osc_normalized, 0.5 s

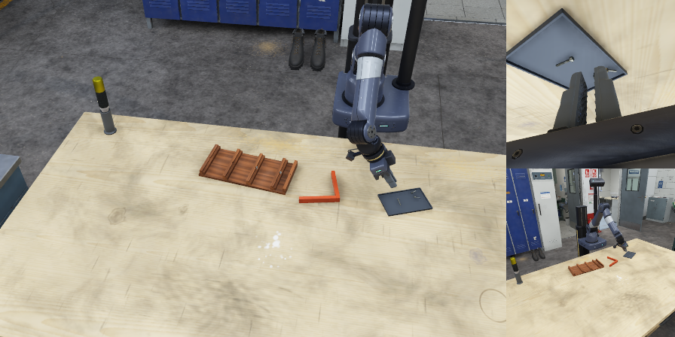R 532 116 61, -2 53 -85, -100 -4 0, 11. Base. Camera 1846 -49 1256, -73 -16 -67, -20 98 -2

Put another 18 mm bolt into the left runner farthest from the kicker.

[0.018, 0.240, -0.022, 0.229, 0.022, 0.047, 0.80, 0.000, 0.000, 0.000]
